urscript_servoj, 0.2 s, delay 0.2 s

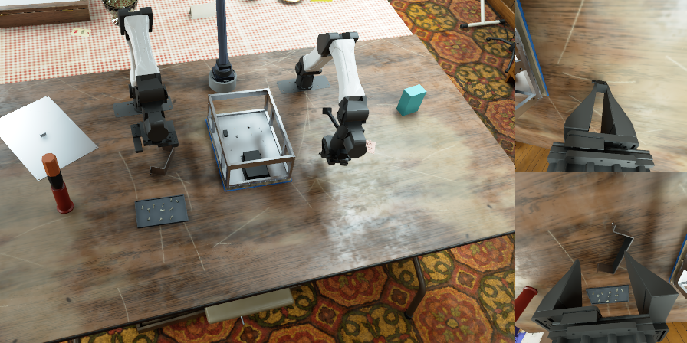R joints 0 2 111 67 90 0, 294 -300 844, -1 0 -100, 1 100 0, 75. L joints 6 35 79 66 80 -4, 429 236 793, -3 -17 -98, 16 97 -17, 15. Camera 1401 -410 2071, -58 25 -78, 29 95 9
servoj([0.0010, 0.0409, 1.9325, 1.1740, 1.5722, 0.0061]) # right
rq_move(0) # right
servoj([0.1010, 0.6110, 1.3849, 1.1553, 1.3958, -0.0631]) # left
rq_move(206) # left

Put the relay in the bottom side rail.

servoj([0.0133, 0.4026, 1.6703, 0.9151, 1.2614, -0.2879]) # left
rq_move(217) # left
